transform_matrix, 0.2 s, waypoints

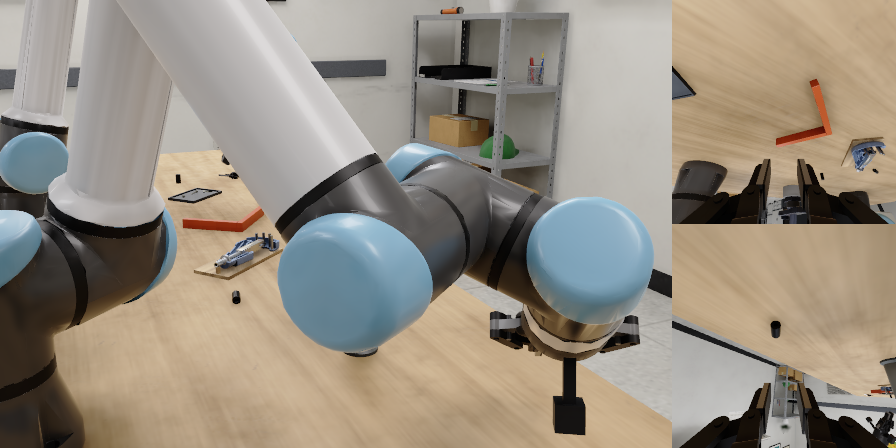R 589 -586 852, 50 62 -60, -81 58 -6, 28. L 490 334 896, -49 -29 -82, 50 -87 1, 28. Camera 148 -1066 1163, 37 89 -29, 92 -38 0
right matrix: -0.312 -0.810 0.497 0.589 -0.521 0.583 0.623 -0.586 -0.794 -0.064 -0.604 0.852; gripper: 0.028
left matrix: 0.712 0.498 -0.494 0.490 0.406 -0.867 -0.289 0.334 -0.572 0.006 -0.820 0.896; gripper: 0.028

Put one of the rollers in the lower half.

right matrix: -0.350 -0.784 0.512 0.595 -0.454 0.620 0.640 -0.602 -0.819 -0.009 -0.573 0.821
left matrix: 0.712 0.498 -0.495 0.491 0.406 -0.867 -0.289 0.334 -0.573 0.005 -0.820 0.896
